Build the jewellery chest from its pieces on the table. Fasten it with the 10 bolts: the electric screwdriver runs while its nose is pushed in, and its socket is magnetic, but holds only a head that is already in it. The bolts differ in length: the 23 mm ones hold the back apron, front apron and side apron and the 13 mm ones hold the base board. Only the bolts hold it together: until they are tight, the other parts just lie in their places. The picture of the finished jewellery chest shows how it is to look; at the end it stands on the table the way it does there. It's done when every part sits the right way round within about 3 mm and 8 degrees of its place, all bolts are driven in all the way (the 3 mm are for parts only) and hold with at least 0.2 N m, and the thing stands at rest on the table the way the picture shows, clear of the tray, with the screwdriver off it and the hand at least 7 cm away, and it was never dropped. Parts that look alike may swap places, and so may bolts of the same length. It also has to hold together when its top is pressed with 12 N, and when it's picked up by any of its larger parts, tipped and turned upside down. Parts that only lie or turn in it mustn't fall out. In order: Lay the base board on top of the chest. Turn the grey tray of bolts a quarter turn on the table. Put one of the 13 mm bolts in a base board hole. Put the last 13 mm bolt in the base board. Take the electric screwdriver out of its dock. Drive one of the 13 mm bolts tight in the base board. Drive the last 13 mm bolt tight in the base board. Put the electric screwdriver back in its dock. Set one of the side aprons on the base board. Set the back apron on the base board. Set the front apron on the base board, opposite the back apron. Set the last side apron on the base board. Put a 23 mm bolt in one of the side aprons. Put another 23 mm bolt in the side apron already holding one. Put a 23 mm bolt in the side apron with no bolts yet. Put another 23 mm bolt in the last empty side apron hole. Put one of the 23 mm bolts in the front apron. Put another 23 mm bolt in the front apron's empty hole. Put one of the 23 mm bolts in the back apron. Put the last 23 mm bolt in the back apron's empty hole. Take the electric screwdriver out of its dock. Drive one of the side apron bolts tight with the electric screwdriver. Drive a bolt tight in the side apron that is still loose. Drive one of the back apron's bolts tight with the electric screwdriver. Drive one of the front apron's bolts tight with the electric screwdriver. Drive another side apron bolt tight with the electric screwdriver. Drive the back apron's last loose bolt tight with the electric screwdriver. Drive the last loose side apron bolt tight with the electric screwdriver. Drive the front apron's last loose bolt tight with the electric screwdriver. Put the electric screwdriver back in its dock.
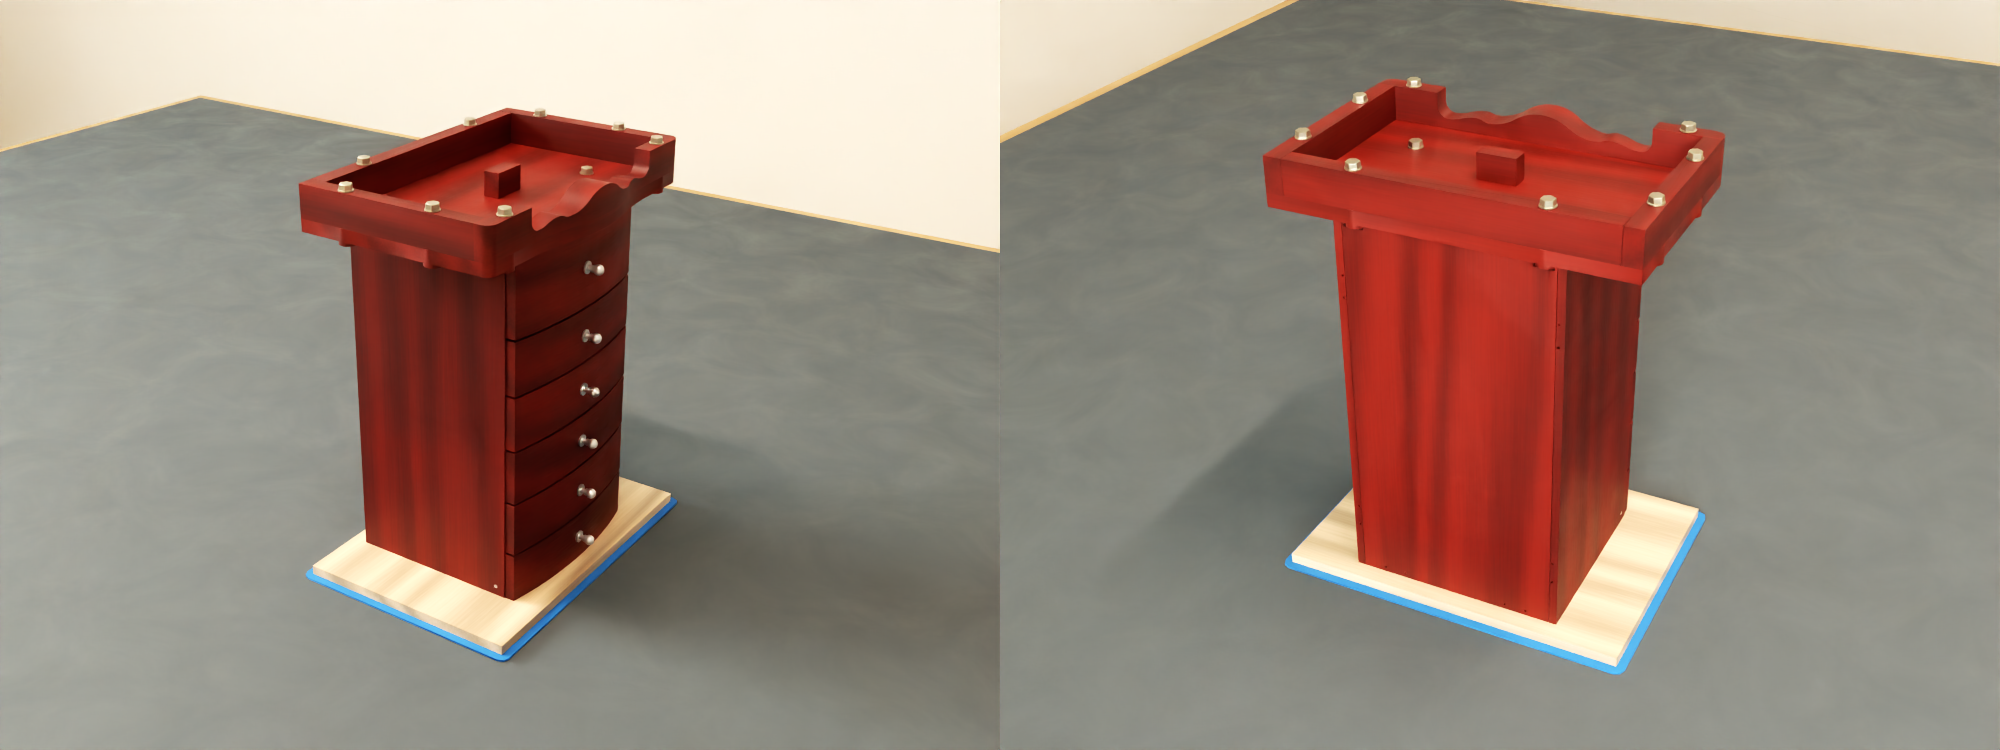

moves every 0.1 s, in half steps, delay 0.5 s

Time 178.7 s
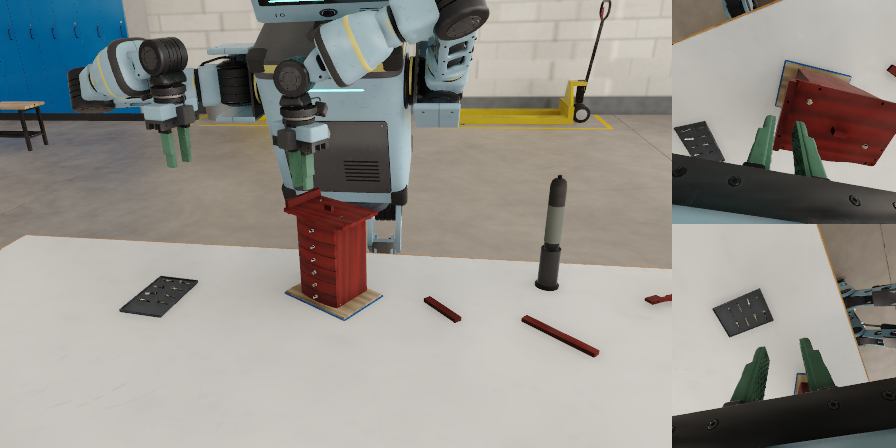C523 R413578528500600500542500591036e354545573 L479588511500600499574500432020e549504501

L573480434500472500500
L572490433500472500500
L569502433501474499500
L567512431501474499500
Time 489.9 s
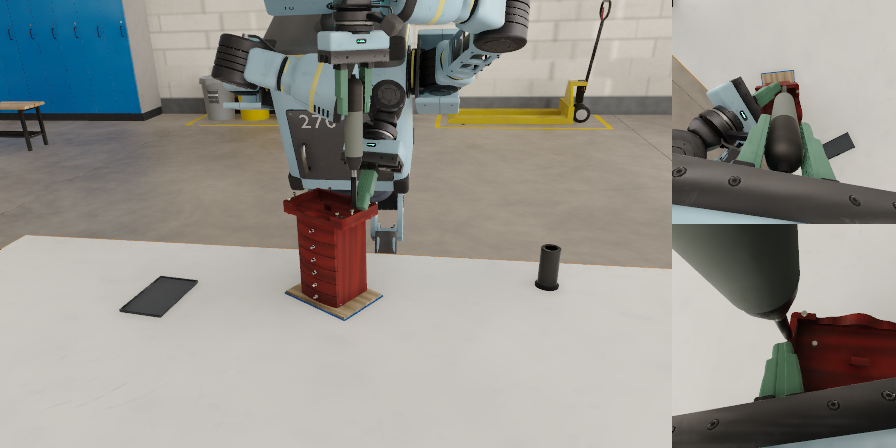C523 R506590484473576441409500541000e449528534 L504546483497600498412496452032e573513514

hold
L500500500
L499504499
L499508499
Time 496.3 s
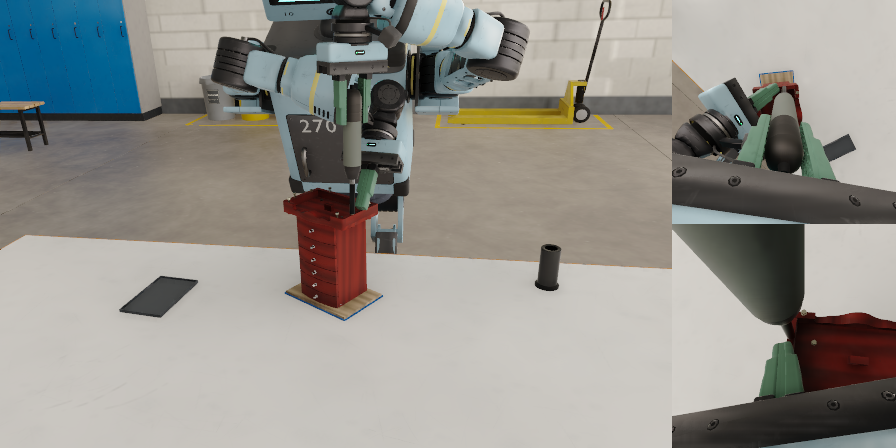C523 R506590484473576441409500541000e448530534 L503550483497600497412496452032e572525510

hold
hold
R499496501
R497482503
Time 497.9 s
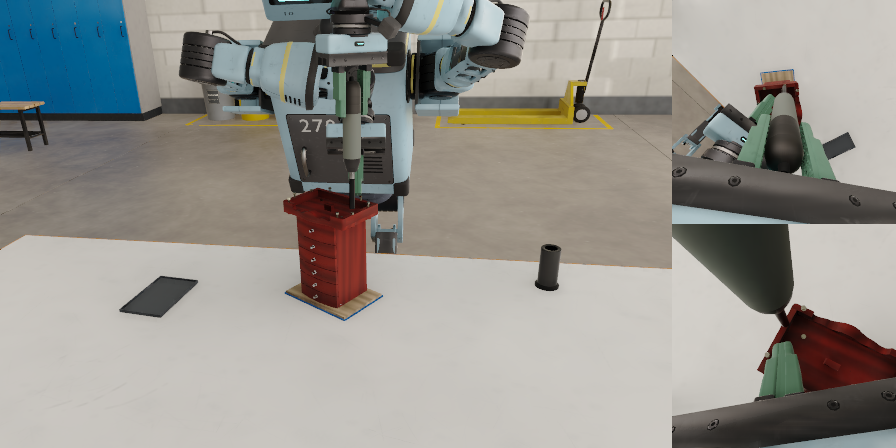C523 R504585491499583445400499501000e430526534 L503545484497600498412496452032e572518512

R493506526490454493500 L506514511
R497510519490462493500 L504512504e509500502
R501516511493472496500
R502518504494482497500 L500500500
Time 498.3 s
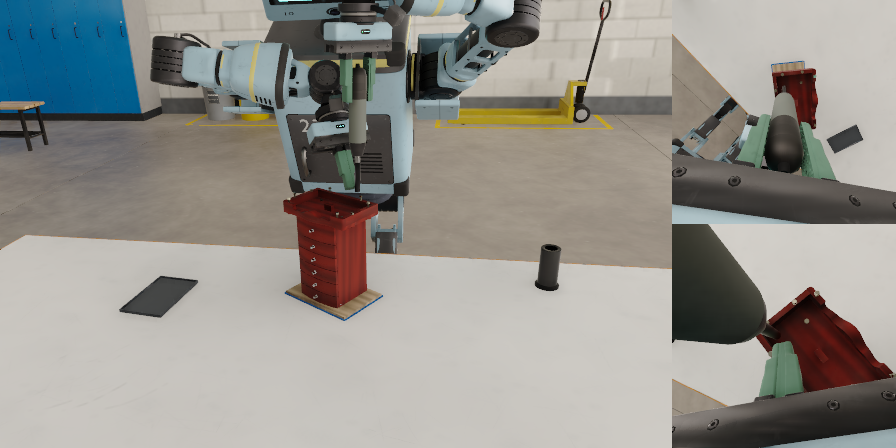C523 R502585498523584450408501461000e414528537 L507543497496600497412496452032e580510517

R501520501497492497500
R500522500499498499500
R499516499
hold
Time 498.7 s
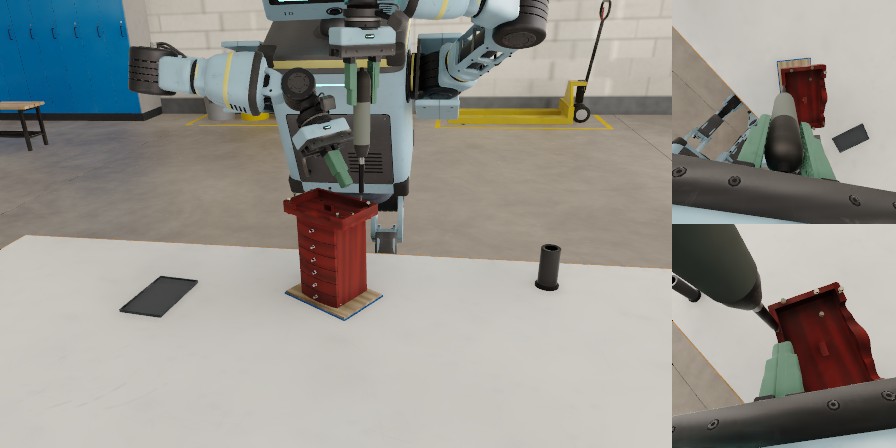C523 R501586504543578455427501432000e402532541 L509546501497600498412496452032e583511518

hold
hold
hold
hold
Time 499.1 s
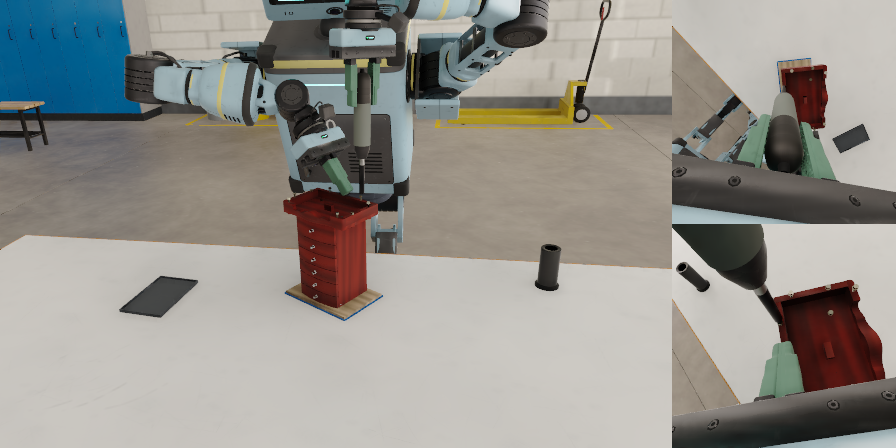C523 R501590505548576457433500426000e400536541 L509546501497600498412496452032e583511518

hold
hold
hold
hold
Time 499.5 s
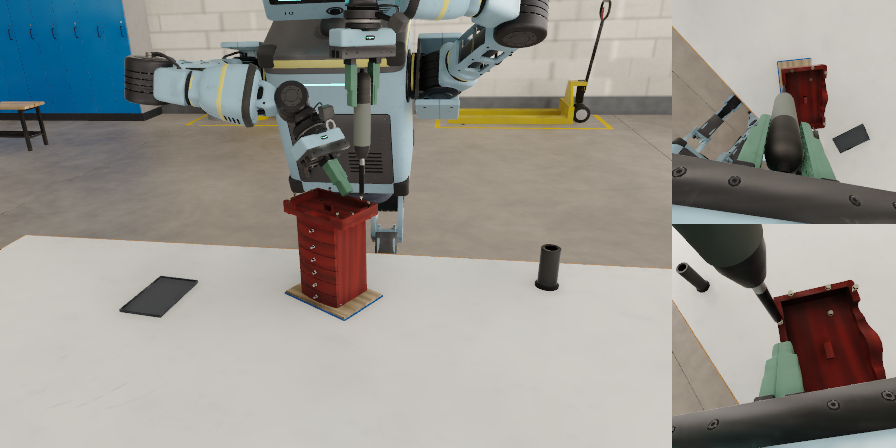C523 R501590505548576456433500426000e399536541 L509546501497600498412496452032e583511518

hold
hold
hold
L500502500
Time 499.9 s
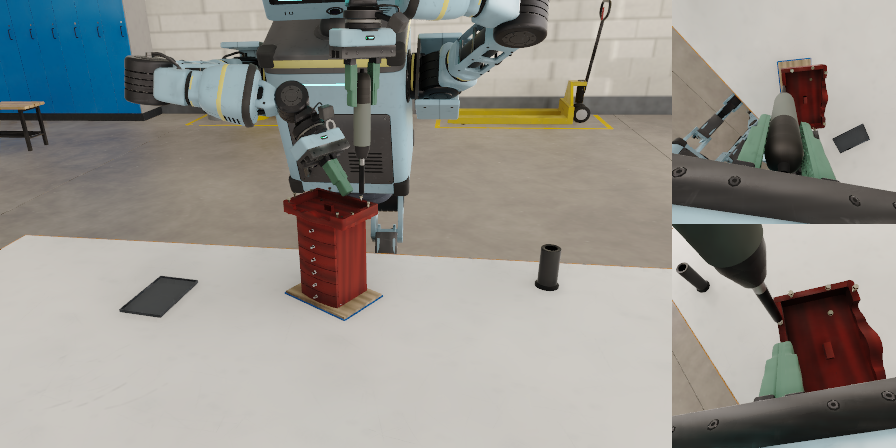C523 R501590505548576456433500426000e399536541 L509546501497600498412496452032e583511518

L500506500
L500510500
L500512500
L500514500
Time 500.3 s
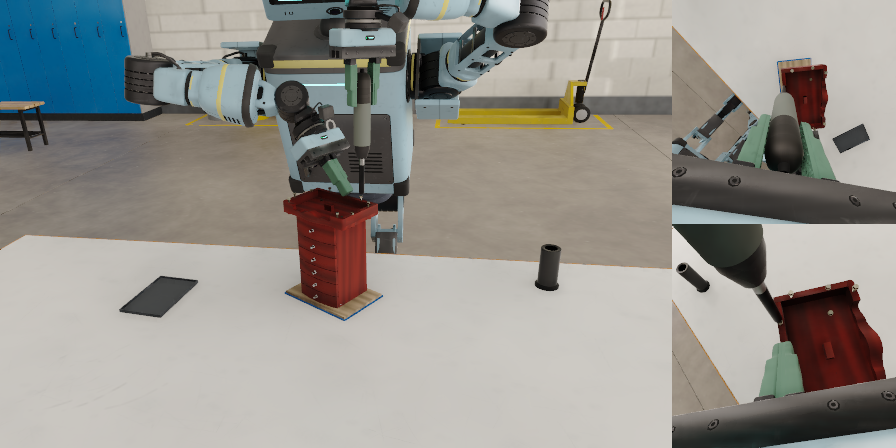C523 R501590505548576456433500426000e399536541 L509546501497600498412496452032e583511518

L499512499
hold
L501510499
L501510499
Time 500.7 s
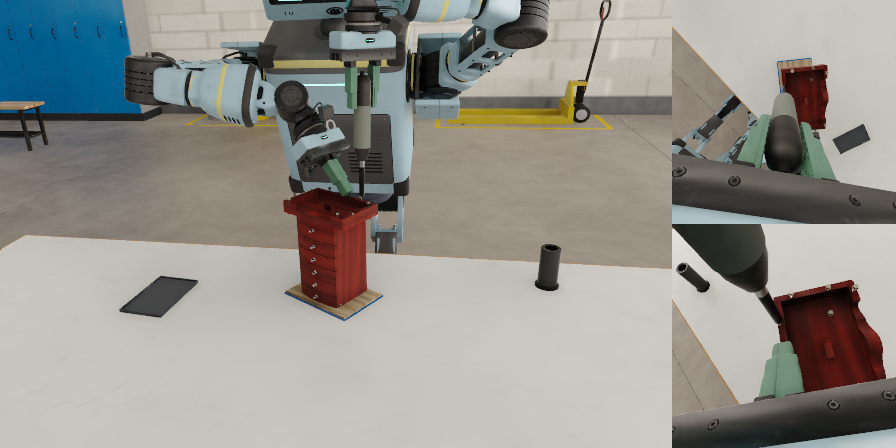C523 R501590505548576456433500426000e399536541 L509547501496600498412496452032e584511517

L501512499
hold
L500512497
hold
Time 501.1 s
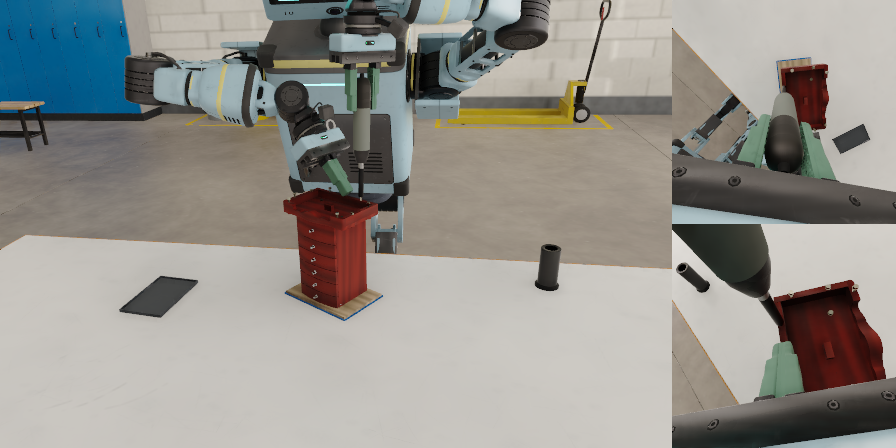C523 R501590505548576456433500426000e399536541 L508548501496600498412495452032e584512517

L501512499
L501512499
hold
hold
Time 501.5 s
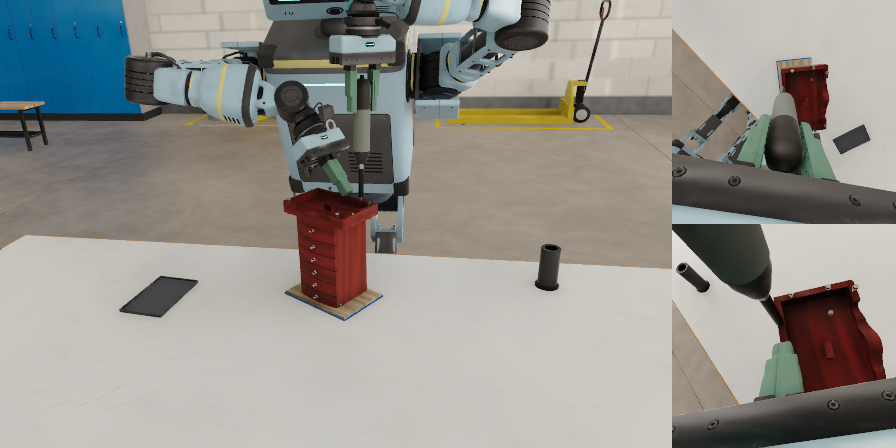C523 R501590505548576456433500426000e399536541 L508549501496600497412495452032e584512517

hold
Le484578464
L500510497
L500514494
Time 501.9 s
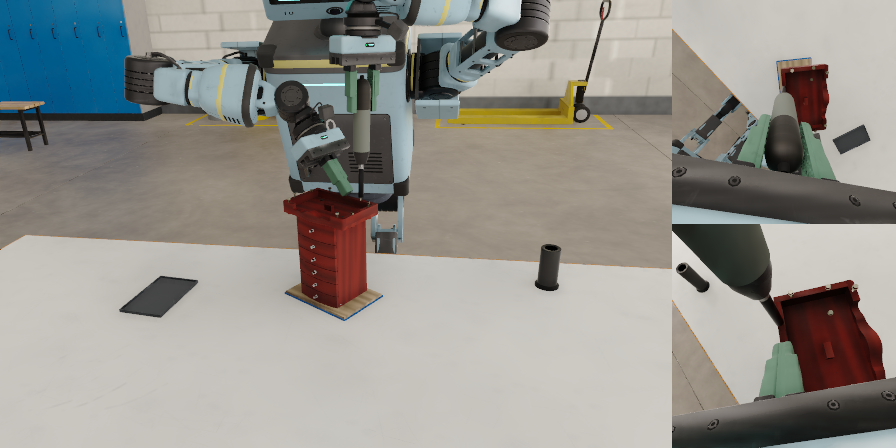C523 R501590505548576456433500426000e399536541 L508549501496600497412495452032e584512517

hold
hold
hold
hold
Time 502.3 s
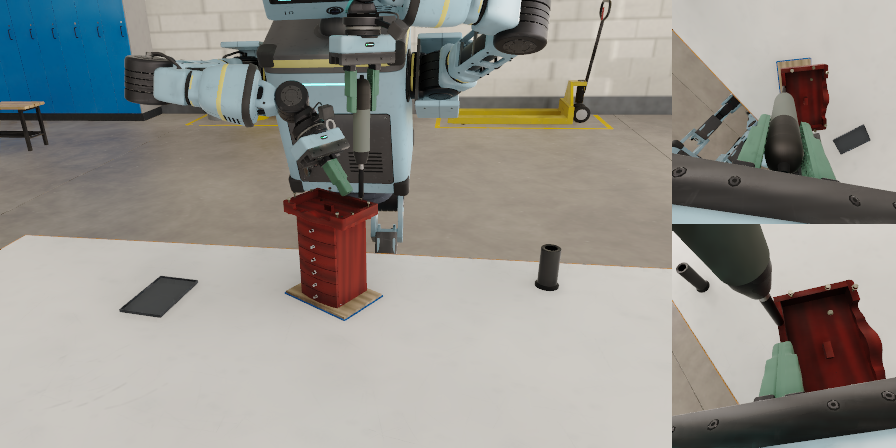C523 R501590505548576456433499426000e399536541 L508549501496600497412495452032e583518514

L500512497
hold
hold
hold
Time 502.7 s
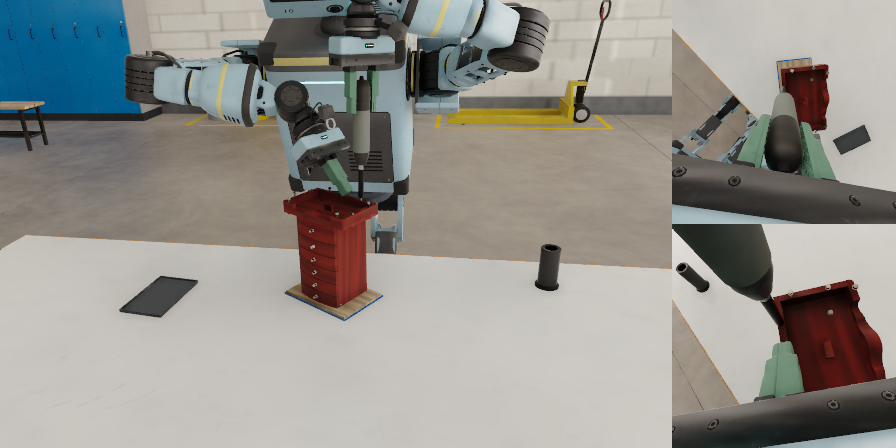C523 R501590505548576456433500426000e399536541 L508549501496600497412496452032e582521513

hold
hold
L500512497
hold
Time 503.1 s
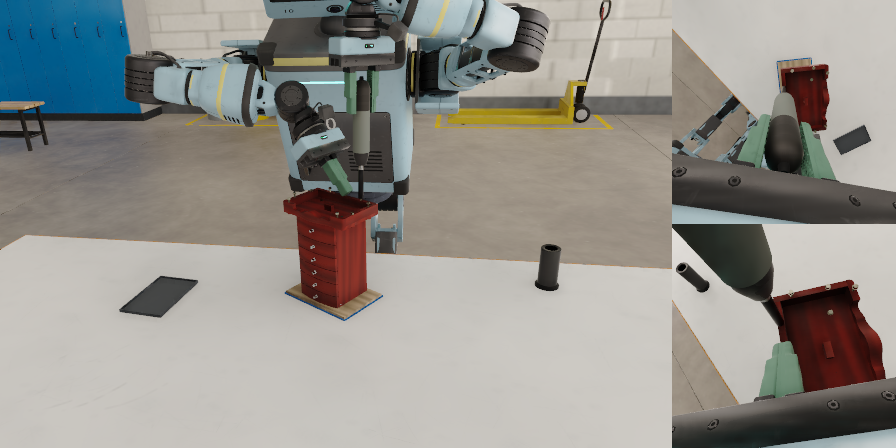C523 R501590505548576456433500426000e399536542 L508549501496600498412496452032e582522513

hold
hold
hold
L500512497
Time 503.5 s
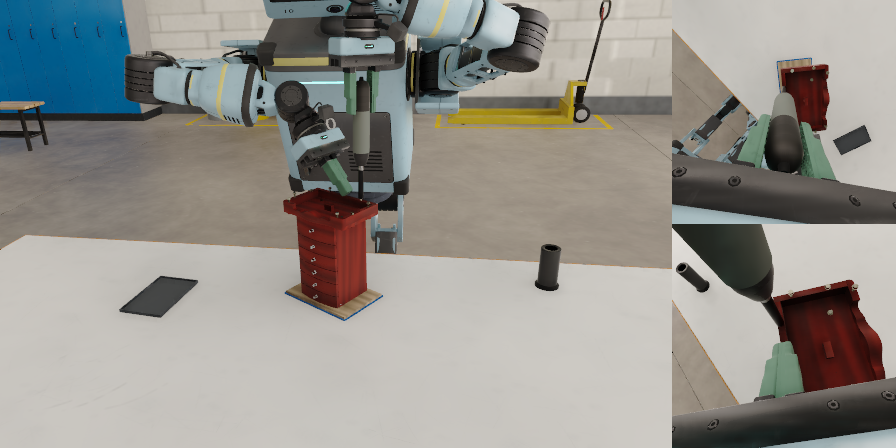C523 R501590505548576456433500426000e399536542 L508550501497600498412496452032e582522512

hold
hold
hold
hold
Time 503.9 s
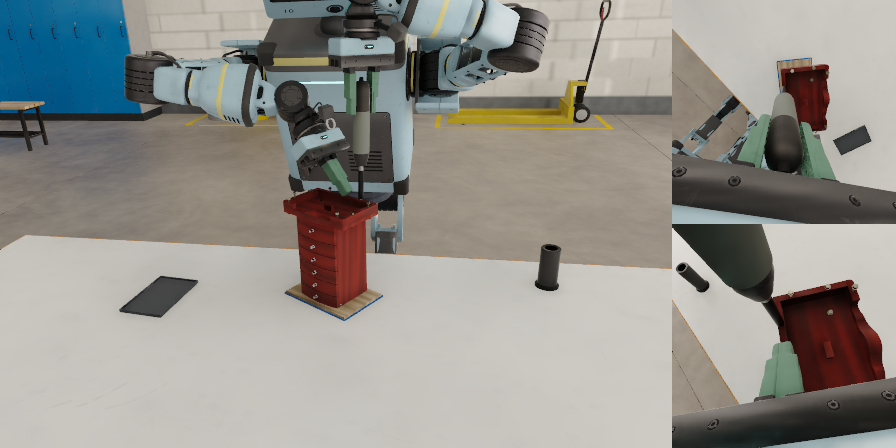C523 R501590505548576456433500426000e399536542 L508550501497600498412496452032e582522512

L500512497
hold
hold
hold
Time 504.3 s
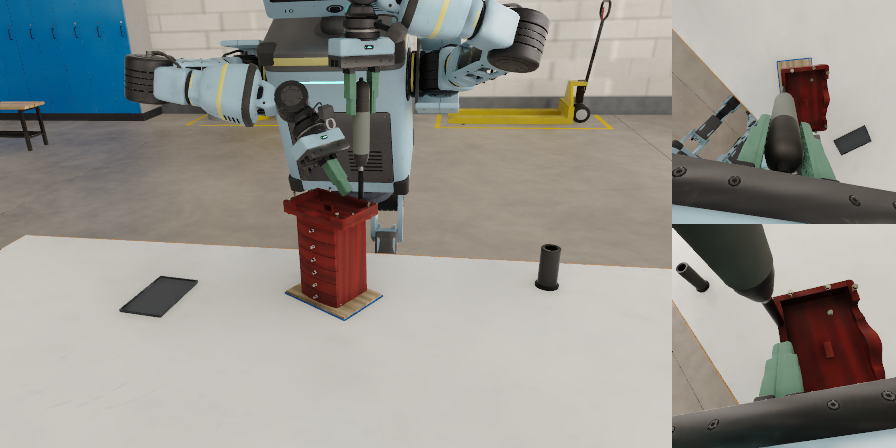C523 R501590505548576456433500426000e399536542 L508550501497600498412496452032e581522512

hold
L500512497
hold
hold
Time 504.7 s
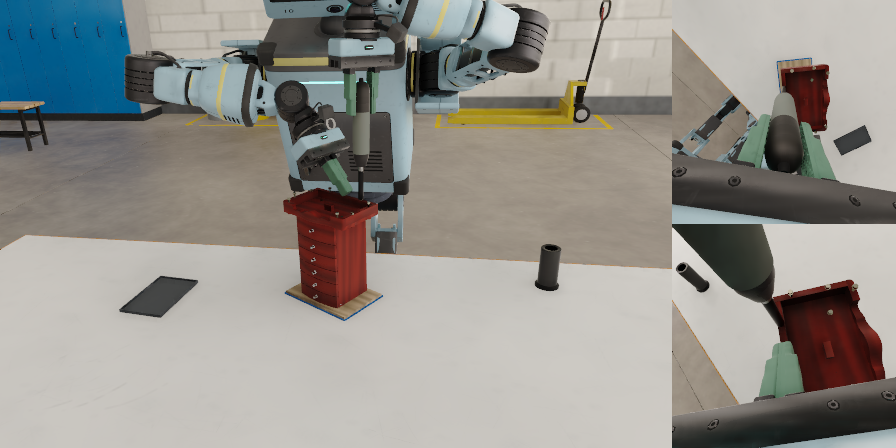C523 R501590505548576456433500426000e399536542 L508550501497600498412496452032e581522512

hold
hold
hold
L501512499
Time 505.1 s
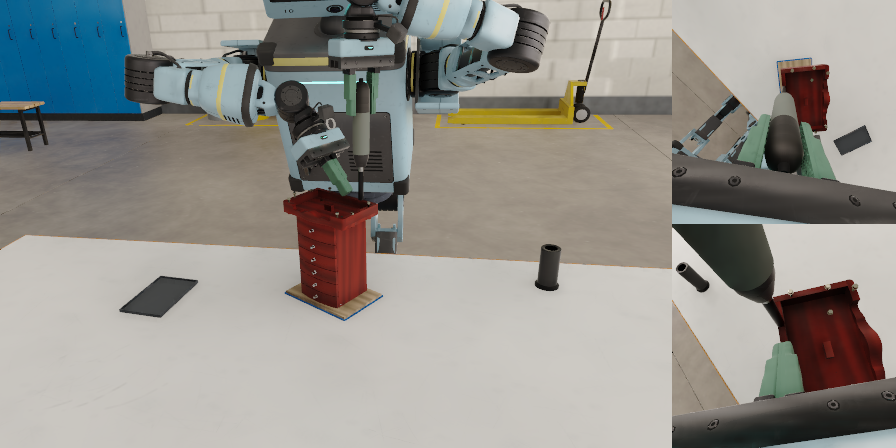C523 R501590505548576456433500426000e399536542 L508550501497600498412496452032e581522512

hold
L500512497
hold
Le466592472
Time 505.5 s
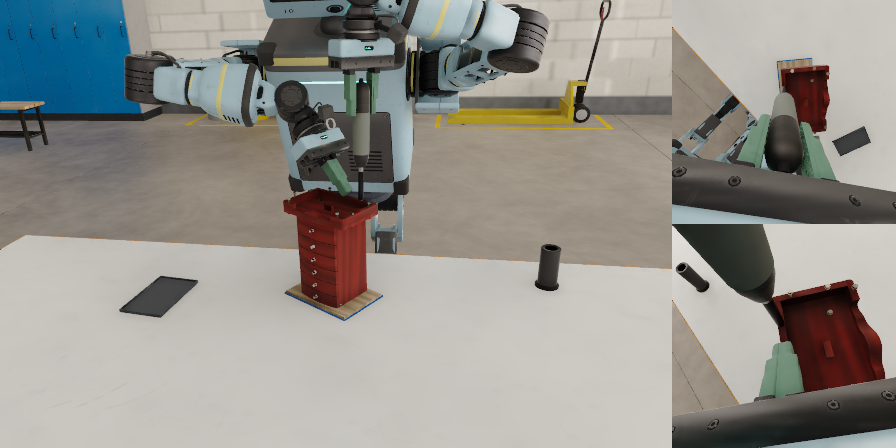C523 R501590505548576456433500426000e399536542 L508550501497600498413496451032e581522512

hold
hold
hold
hold
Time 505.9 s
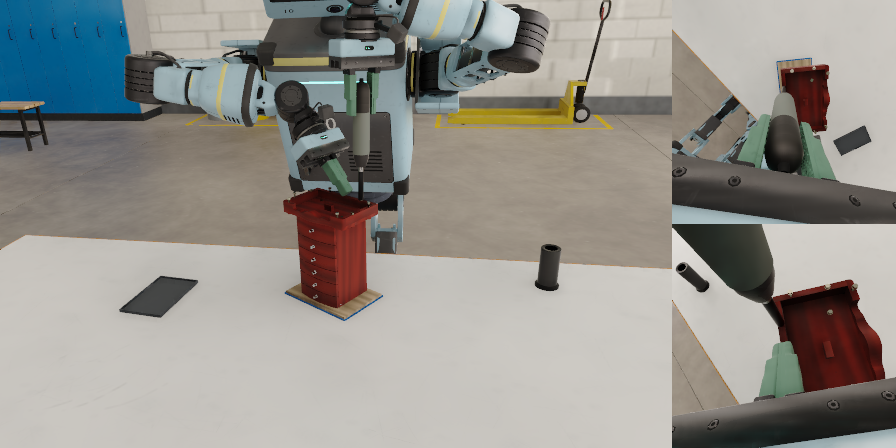C523 R501590505548576456433500426000e399536542 L508550501497600498412496452032e582522512

hold
hold
hold
hold
